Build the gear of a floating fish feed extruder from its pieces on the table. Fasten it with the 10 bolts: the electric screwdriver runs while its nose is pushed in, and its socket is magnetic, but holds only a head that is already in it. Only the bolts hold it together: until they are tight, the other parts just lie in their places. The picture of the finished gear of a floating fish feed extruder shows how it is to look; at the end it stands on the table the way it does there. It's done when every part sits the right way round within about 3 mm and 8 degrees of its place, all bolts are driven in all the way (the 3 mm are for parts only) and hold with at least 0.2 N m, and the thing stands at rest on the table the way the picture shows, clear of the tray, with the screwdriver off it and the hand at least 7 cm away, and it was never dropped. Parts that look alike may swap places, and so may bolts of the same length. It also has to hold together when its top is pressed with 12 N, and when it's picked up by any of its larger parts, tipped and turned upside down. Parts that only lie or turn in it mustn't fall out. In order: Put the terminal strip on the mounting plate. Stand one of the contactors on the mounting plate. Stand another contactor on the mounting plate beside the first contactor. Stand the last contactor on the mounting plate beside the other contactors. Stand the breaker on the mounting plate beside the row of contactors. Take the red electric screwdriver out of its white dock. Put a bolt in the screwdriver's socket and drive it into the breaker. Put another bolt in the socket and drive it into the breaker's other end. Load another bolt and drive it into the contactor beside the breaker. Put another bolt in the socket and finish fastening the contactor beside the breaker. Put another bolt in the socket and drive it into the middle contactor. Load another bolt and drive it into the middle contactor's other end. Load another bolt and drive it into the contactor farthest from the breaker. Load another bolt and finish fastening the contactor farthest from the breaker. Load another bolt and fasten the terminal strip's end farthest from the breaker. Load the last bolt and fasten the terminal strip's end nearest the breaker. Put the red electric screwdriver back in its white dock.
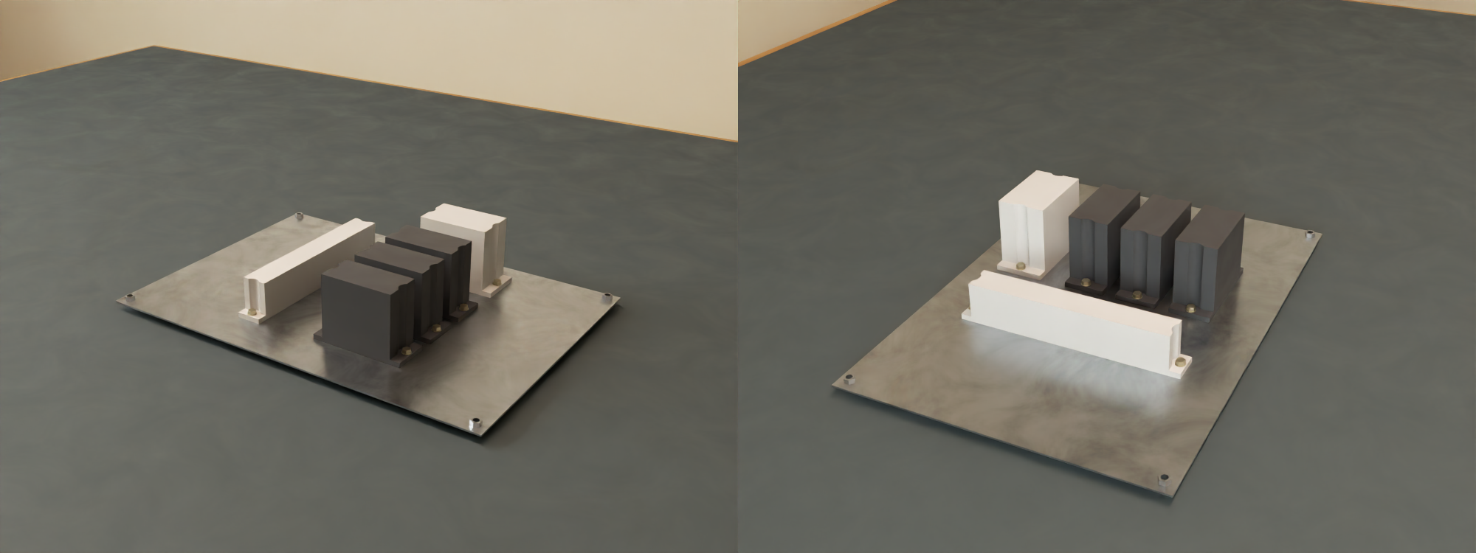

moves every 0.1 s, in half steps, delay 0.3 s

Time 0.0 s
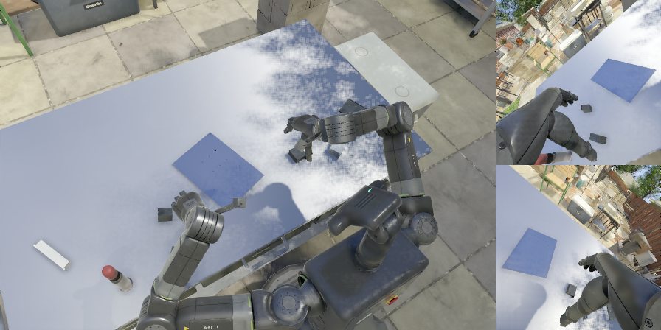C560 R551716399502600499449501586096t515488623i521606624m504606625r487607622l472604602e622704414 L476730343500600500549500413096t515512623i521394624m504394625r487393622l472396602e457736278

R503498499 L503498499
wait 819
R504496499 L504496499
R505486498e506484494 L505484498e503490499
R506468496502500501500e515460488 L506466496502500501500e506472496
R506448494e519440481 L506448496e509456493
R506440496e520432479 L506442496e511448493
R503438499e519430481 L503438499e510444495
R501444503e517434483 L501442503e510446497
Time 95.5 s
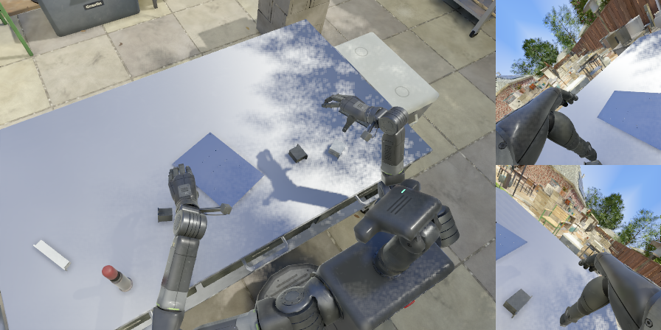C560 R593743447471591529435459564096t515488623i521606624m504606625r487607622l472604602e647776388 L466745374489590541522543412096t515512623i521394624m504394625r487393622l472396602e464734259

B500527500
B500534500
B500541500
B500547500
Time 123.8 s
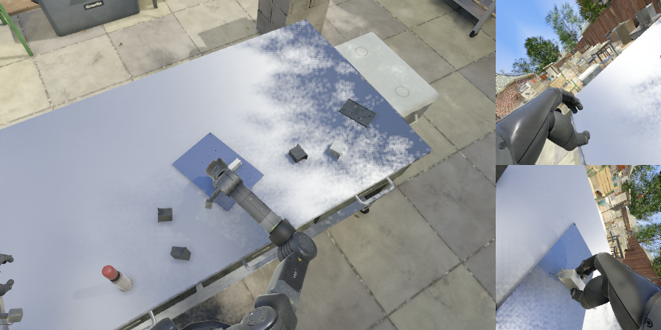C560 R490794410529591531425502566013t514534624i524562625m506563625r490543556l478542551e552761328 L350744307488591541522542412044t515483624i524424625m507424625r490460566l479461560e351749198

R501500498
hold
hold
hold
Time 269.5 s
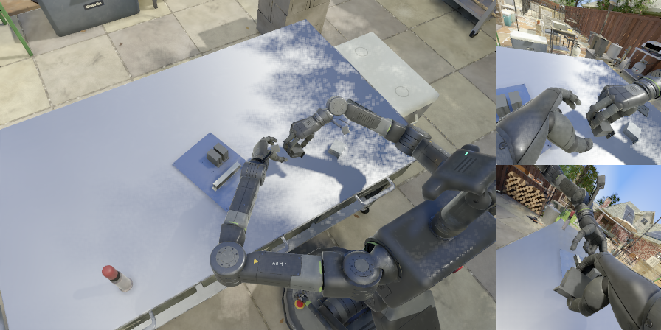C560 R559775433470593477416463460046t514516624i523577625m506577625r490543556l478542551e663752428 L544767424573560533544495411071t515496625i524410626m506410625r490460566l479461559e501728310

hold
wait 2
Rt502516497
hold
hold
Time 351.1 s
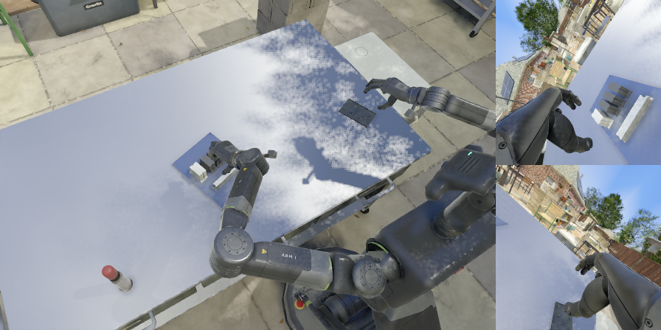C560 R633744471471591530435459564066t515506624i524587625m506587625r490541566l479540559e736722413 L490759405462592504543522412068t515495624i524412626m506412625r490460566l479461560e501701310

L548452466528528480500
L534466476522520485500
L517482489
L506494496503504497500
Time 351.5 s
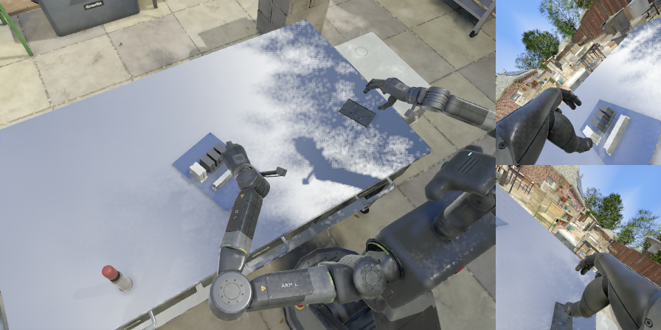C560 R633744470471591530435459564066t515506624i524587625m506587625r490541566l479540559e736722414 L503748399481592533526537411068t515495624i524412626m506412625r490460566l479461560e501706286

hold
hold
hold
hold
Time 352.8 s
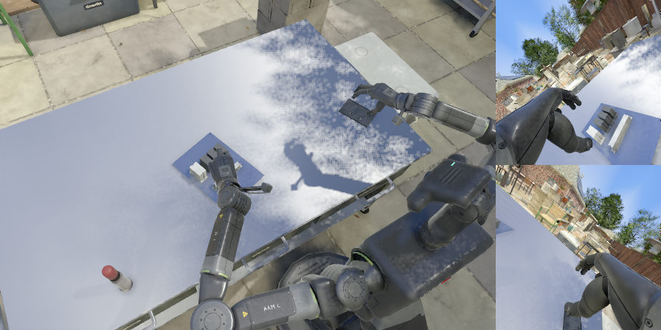C560 R618743462471591530435459564066t515506624i524587625m506587625r490541566l479540559e721722406 L491745388488591541523542412068t515495624i524412626m506412625r490460566l479461560e488709270

hold
hold
hold
hold
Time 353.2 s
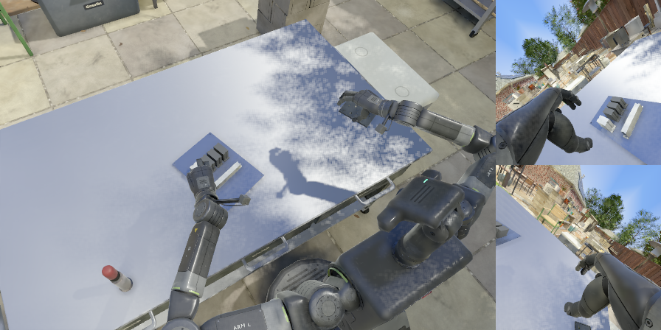C560 R606743454472591530435459563066t515506624i524587625m506587625r490541566l479540559e710721398 L479745380489591541523542412068t515495624i524412626m506412625r490460566l479461560e476708264

hold
hold
hold
hold
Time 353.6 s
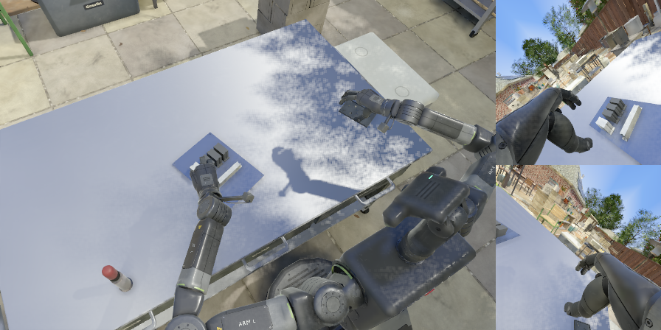C560 R608744456471591529435459564066t515506624i524587625m506587625r490541566l479540559e710722399 L481744382488591541522542412068t515495624i524412626m506412625r490460566l479461560e477708264

hold
hold
hold
hold
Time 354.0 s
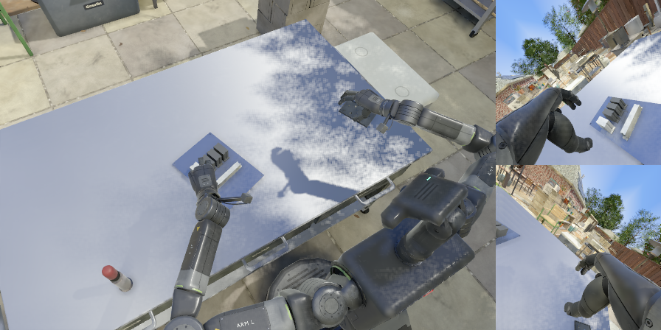C560 R607744456471591530435459564066t515506624i524587625m506587625r490541566l479540559e710722399 L480744381488591541523542412068t515495624i524412626m506412625r490460566l479461560e477708263

Lt500501500i500498500
Lt500505500i499493500m500496500r500501505l500500502
Lt500511500i498490500m499490500r499495531l501503517
Lt500515499i497486499m498485500r496465553l498485542
Lt500512498i498492499m498486499r496443546l493450544
Li499494499m499491500r497446523l492437523
Lr502466503l494454501
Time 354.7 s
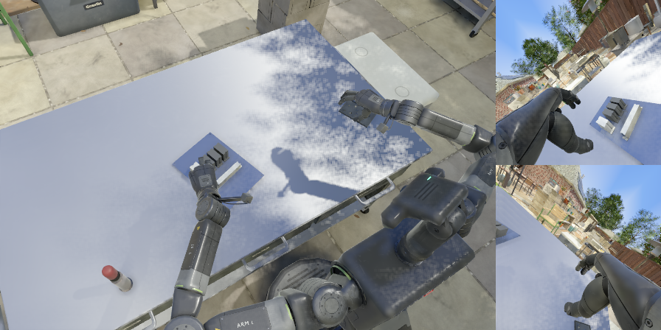C560 R607744456471591530435459564066t515506624i524587625m506587625r490541566l479540559e710722399 L480744381488591541523542412079t515500625i523405626m506408626r491462577l480463565e477708263

Lm500499500r501483498l499479493
Lr501492498l500492496
hold
hold
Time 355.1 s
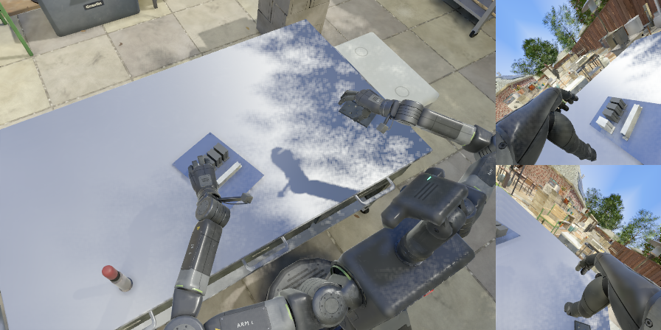C560 R607744456471591530435459564066t515506624i524587625m506587625r490541566l479540559e710722399 L480744381488591541523542412096t515512623i521395624m504393626r486401623l472404606e477708263

hold
hold
Ll500498499
hold
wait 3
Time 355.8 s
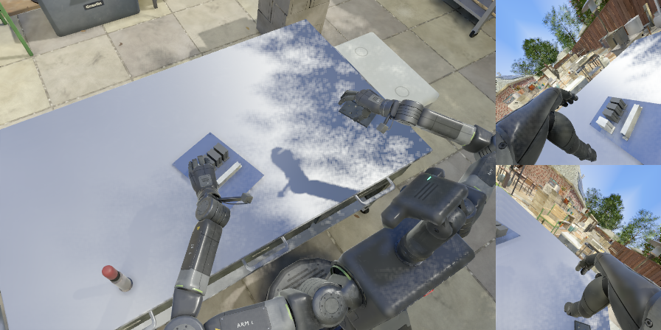C560 R607744456471591530435459564066t515506624i524587625m506587625r490541566l479540559e710722399 L480744381488591541523542412096t515512623i521394624m504394625r487393622l472397603e477708263

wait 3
Le500512500
Re500500500 Le498520499
Le498526499
Re501492498 Le500522500
Le499524502
Le500522500
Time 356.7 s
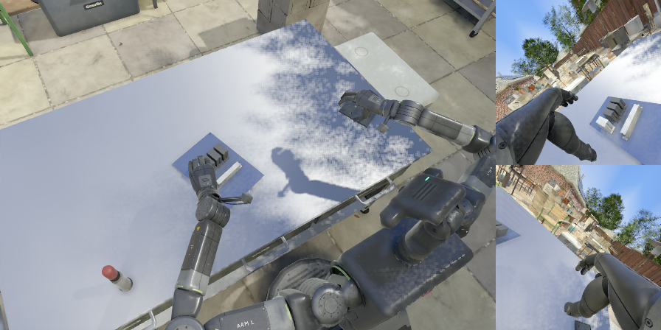C560 R607744455471591529435459564066t515506624i524587625m506587625r490541566l479540559e710723399 L480745381488591540522542412096t515512623i521394624m504394625r487393622l472396602e477711264

Le499524502
Le501524503
Le501524503
Le501526503
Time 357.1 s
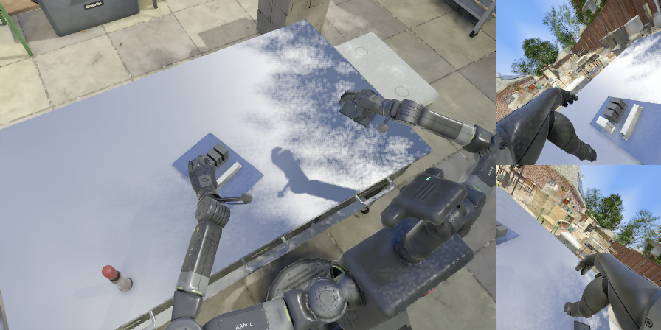C560 R607744455471591529435459564066t515506624i524587625m506587625r490541566l479540559e710722399 L480745381488591540523542412096t515512623i521394624m504394625r487393622l472396602e476715264

Le501530504
Le501530504
Le502532505
Le504536508
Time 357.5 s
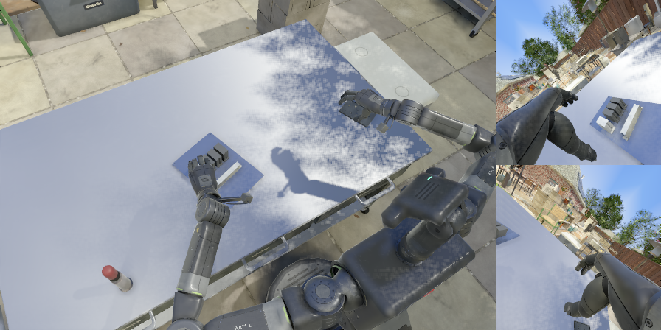C560 R607744456471591530435459564066t515506624i524587625m506587625r490541566l479540559e710721399 L480745381488591541523542412096t515512623i521394624m504394625r487393622l472396602e476720264

Le504538508
Le505544510
Le508550513
Le510556518
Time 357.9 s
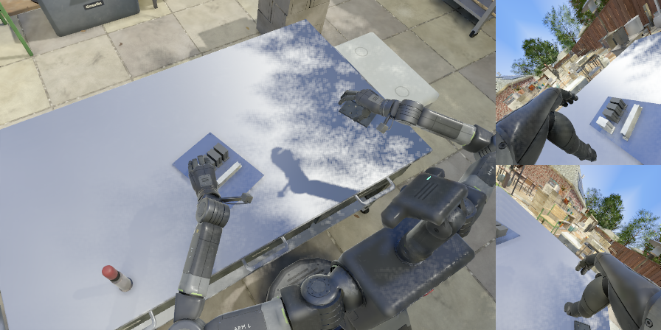C560 R607743456471591530435459563066t515506624i524587625m506587625r490541566l479540559e710721399 L480744381488591541522542412096t515512623i521394624m504394625r487393622l472396602e477726265

Le513562524
Le515568529
Le520572534
Le526578541
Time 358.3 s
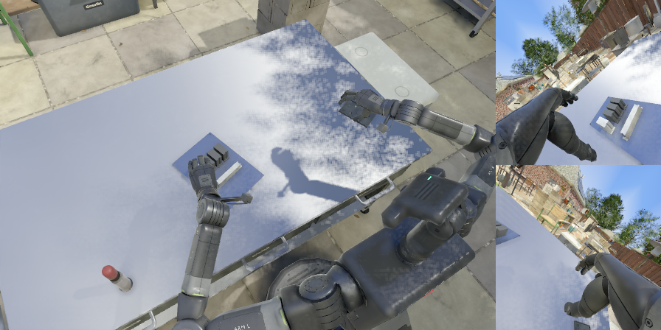C560 R607743456471591530435459564066t515506624i524587625m506587625r490541566l479540559e710721399 L480744381488591541522542412096t515512623i521394624m504394625r487393622l472396602e478735268

Le532578549
Le535572550
Le525546536
hold
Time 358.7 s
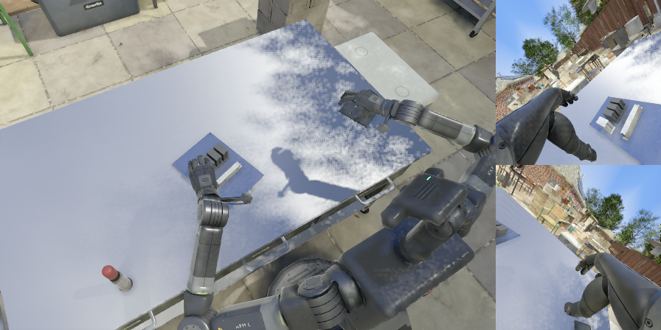C560 R607744456471591529435459564066t515506624i524587625m506587625r490541566l479540559e710722399 L480744381488591541522542412096t515512623i521394624m504394625r487393622l472396602e482750274

hold
hold
hold
hold
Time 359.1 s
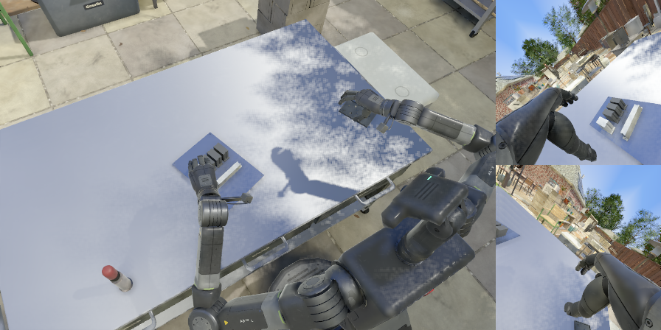C560 R607744456471591530435459564066t515506624i524587625m506587625r490541566l479540559e710721399 L480744382488591541522542412096t515512623i521394624m504394625r487393622l472396602e487759281

hold
L495496496499500502500
L479490482497502514500
L459484467493504527500
L439478449490508541500
L426476438487510549500
L418478431485510554500
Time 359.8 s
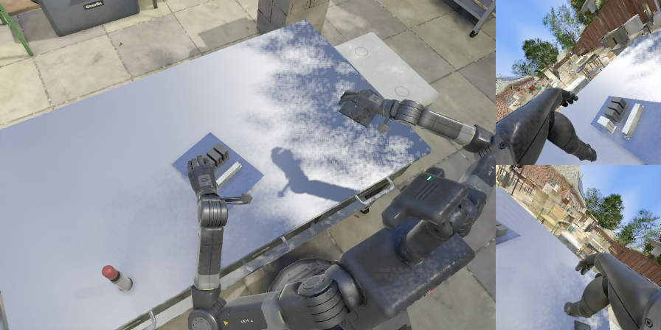C560 R607744456471591529435459564066t515506624i524587625m506587625r490541566l479540559e710721399 L479744380485590540521542412096t515512623i521394624m504394625r487393622l472396602e487758279

L419484427485510554500e505462419
L423496422485510554500
L427510417485508554500
L435522414485508554500e550536435
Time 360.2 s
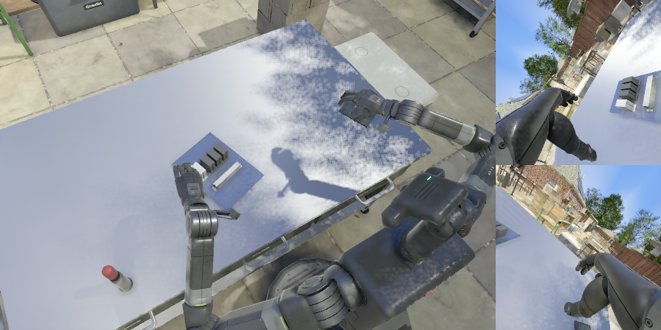C560 R607744456471591529435459564066t515506624i524587625m506587625r490541566l479540559e710721399 L464739369460585535502539408096t515512623i521394624m504394625r487393622l472396602e484749266

L440532411486508552500
L445542409485508550500
L448552408486508546500
L451558409487506544500
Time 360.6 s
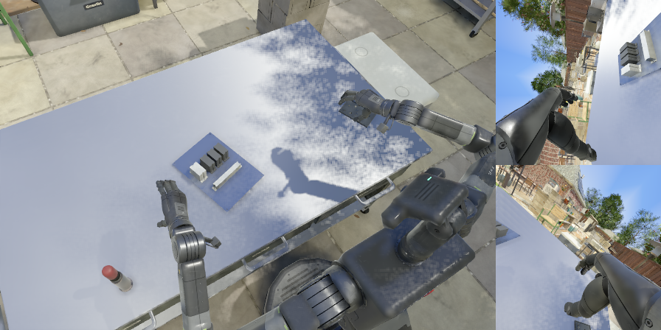C560 R607743455471591530435459564066t515506624i524587625m506587625r490541566l479540559e710721399 L448740353433568531484528405096t515512623i521394624m504394625r487393622l472396602e490750251

L454562408487506542500
L459564411487506542500
L461568412488506540500e569512454
L462568415489506538500
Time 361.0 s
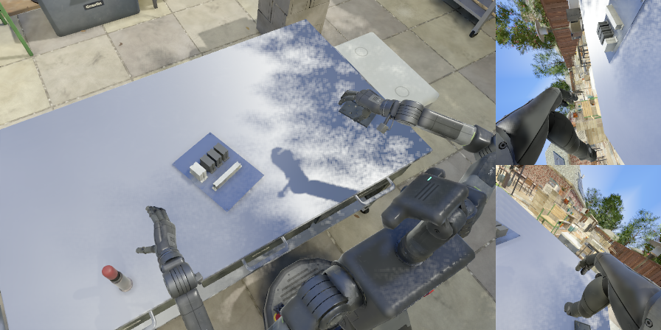C560 R607743455471591530435459564066t515506624i524587625m506587625r490541566l479540559e710721399 L436748335417546531472512405096t515512623i521394624m504394625r487393622l472396602e505760239

L463566417489506537500
L468556429491504533500
L475546445493504527500
L485526469
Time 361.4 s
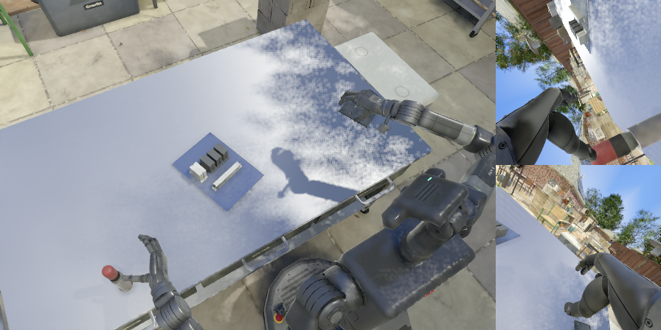C560 R607743455471591530435459564066t515506624i524587625m506587625r490541566l479540559e710722399 L428760318409524532466497406096t515512623i521394624m504393625r487393622l472396602e519763230

hold
L499498502499500502500
hold
hold
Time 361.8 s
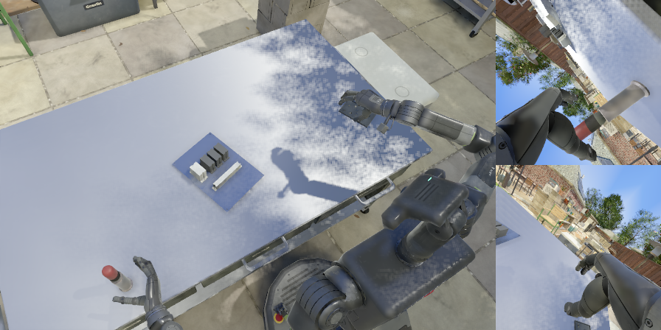C560 R607743455471591530435459563066t515506624i524587625m506587625r490541566l479540559e710722399 L423769306406509534465487407096t515512623i521394624m504394625r487393622l472396602e526770233

hold
hold
hold
hold
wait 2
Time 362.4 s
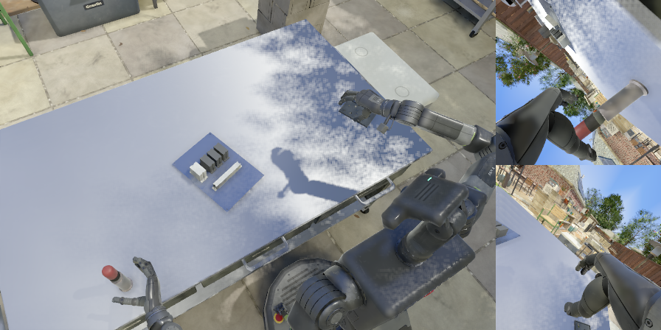C560 R607743455471591530435459563066t515506624i524587625m506587625r490541566l479540559e710721399 L423769306406508534465487407096t515512623i521394624m504393625r487393622l472396602e526771233

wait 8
L490500503
L469504510
L447506518
L433506523
L426508523498500499500
L428508524
L434506519
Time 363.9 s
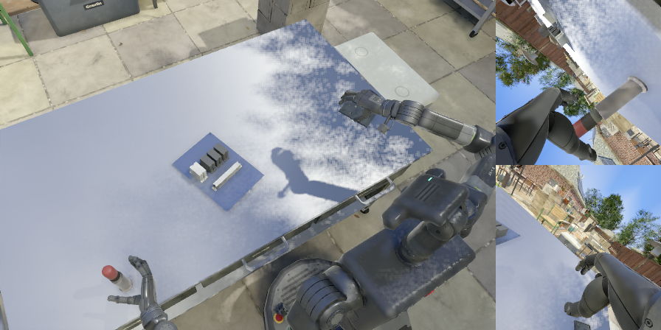C560 R607743455471591530435459563066t515506624i524587625m506587625r490541566l479540559e710722399 L418769308406508534465487407096t515512623i521394624m504393625r487393622l472396602e522771236

L448504516
L462502512
L471502511
L480500508
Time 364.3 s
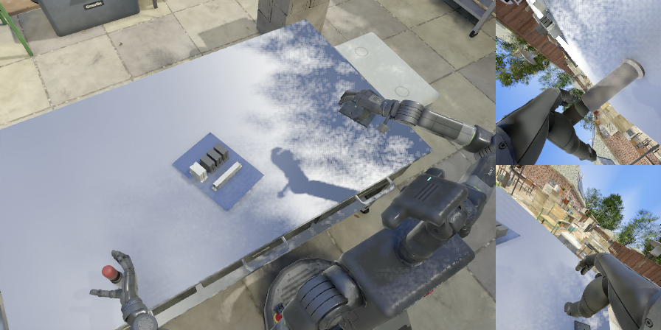C560 R607743455471591530435459564066t515506624i524587625m506587625r490541566l479540559e710721399 L403771312406509534465486407096t515512623i521394624m504393625r487393622l472396602e510770245

L490498505
hold
hold
hold
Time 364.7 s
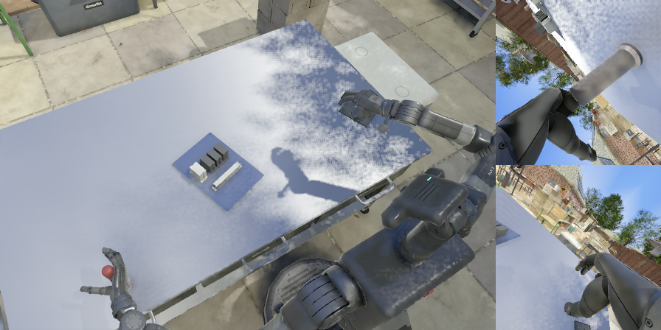C560 R607743455471591530435459564066t515506624i524587625m506587625r490541566l479540559e710721399 L397772314406509534465486407096t515512623i521394624m504394625r487393622l472396602e505769250

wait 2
Lt502497501i500509502m500502500
Lt508480504i500540499m500525498r500511502l500503501
Lt514451499i499563475m501557478r501548493l501523507
Lt513433483i499552445m501560450r502566465l505557495
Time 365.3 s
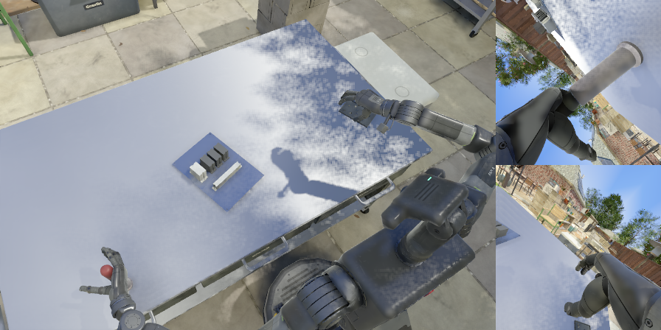C560 R607743455471591530435459564066t515506624i524587625m506587625r490541566l479540559e710722399 L397771314406509534465486407096t515512623i521395624m504394625r487393622l472396602e505768250

Lt509445477i499522446m501537448r503552441l507564464
L498500499t506475484m500510464r502521450l506538447
Lt503491491i501495487m500500484r501502476
Lt503494494i500497488m500498486r500499488l499498484
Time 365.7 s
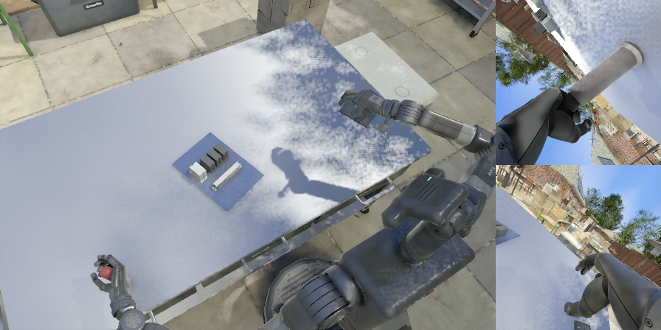C560 R607743455471591530435459564066t515506624i524587625m506587625r490541566l479540559e710721399 L397771315406509534465486407000t529455618i520461586m505457589r489455600l474441605e505768250

Lt502493494i500496487m500497486r500498487l499497484
Lt499494496i500495487m501496485r500497486l500496483
Lt500497498i501494486r500496485l500494481
Li501493486m500494486r500495484l499493480
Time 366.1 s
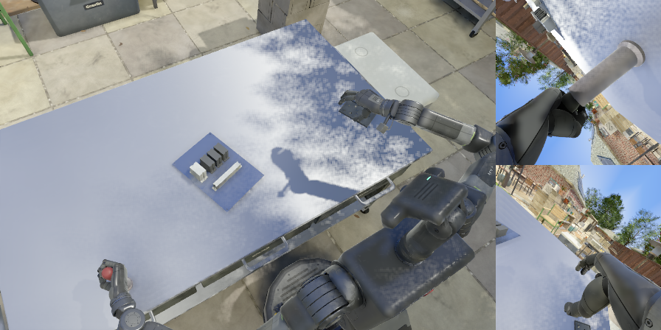C560 R607744456471591530435459564066t515506624i524587625m506587625r490541566l479540559e710722399 L396772315406508534466486407000t534440605i520462575m505463575r490466573l479467571e505768250

Li501493485m500493485r500494483l499492480
Lt499497499i501493485m500493484r500493482l499492479
Li501493484m500492483r500493481l500492479
Ll499490480
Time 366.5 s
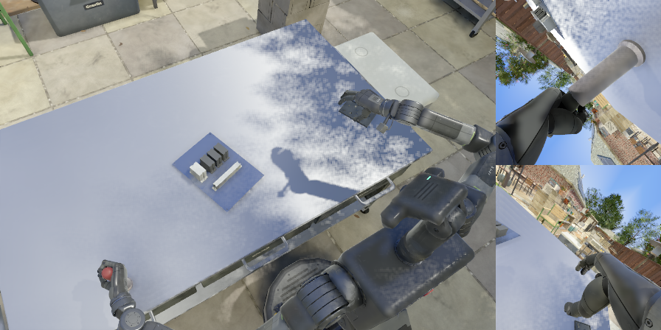C560 R607744456471591530435459564066t515506624i524587625m506587625r490541566l479540559e710722399 L396772315406508533466487407000t535438603i520463574m505463574r490467571l479468570e505769250

Li500493484m500492483l499490478
Lm500492482r499493480l499490479
Li500493484l499490477
Li500493484l499490478
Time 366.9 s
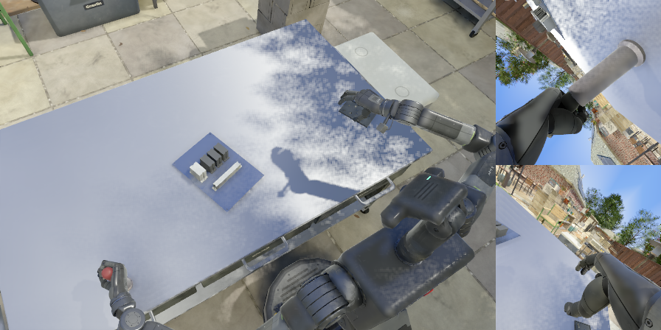C560 R607744456471591529435459564066t515506624i524587625m506587625r490541566l479540559e710722399 L396772315406508533466487407000t535438604i520463573m505463573r491467571l479468569e505769250

Li500493483m500492482r500492480l499490477
Lm500492481
Lr500492480
Lr500492479
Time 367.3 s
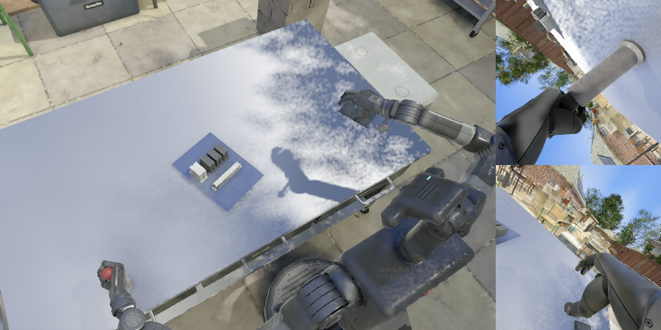C560 R607744456471591529435459564066t515506624i524587625m506587625r490541566l479540559e710722399 L396772315406508533466487407000t535438604i520464572m505464573r491468570l479469568e505769250

Lm500491481l498489477
Li501493483r499492479
Lr499492478l498489477
Ll498489477
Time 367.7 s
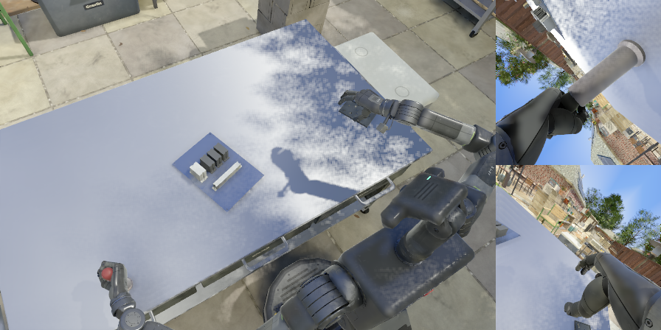C560 R607744456471591529435459564066t515506624i524587625m506587625r490541566l479540559e710722399 L396772315406508533466487407000t535438604i520464572m506465572r491469569l479470568e505769250

Lt499497498
Li500492483l499488477
hold
hold
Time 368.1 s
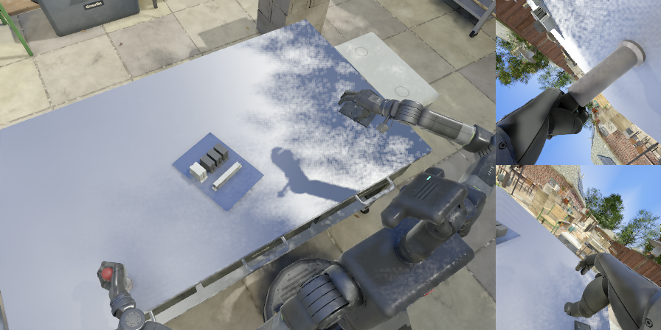C560 R607744456471591529435459564066t515506624i524587625m506587625r490541566l479540559e710722399 L396772315406508533466487407000t535438604i520465571m506466572r491470569l479471567e505769250

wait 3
Lr500491478
hold
hold
Lr499491478
hold
Ll499488477
hold
Li500492484m499490481
Ll498488477
L503484497
L501460498e488474479
L500432500
L501416503l498488478
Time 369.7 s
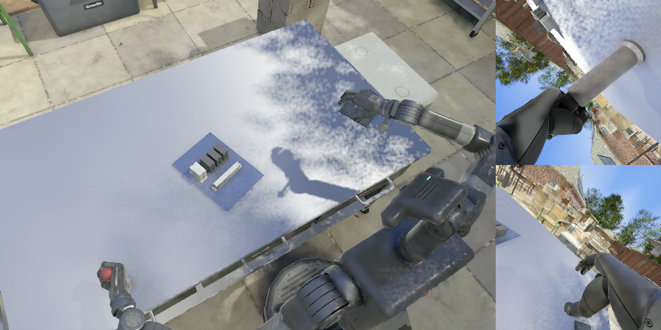C560 R607744456471591529435459564066t515506624i524587625m506587625r490541566l479540559e710722399 L396772315406508533466487407000t535438604i520465571m505466571r491470568l480472567e505769250

L503414503
L503414503499500497500
L501416503e479450476
L501414503
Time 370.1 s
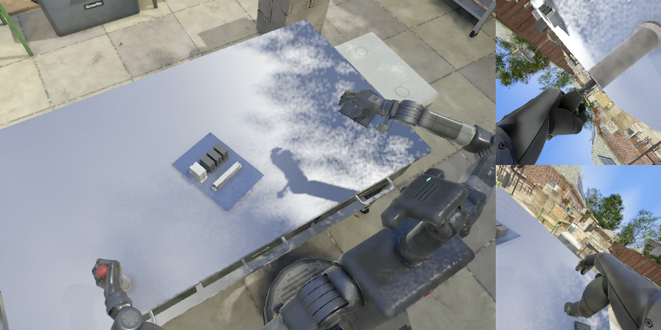C560 R607743455471591530435459563066t515506624i524587625m506587625r490541566l479540559e710722399 L396759315406508534465486407000t535439604i520465571m505466571r491470568l479472566e502763246

L509420510
L524422523500502500500
L543442540500504500500i499491484m500490482e495470483
L562468560500506500500l498488479
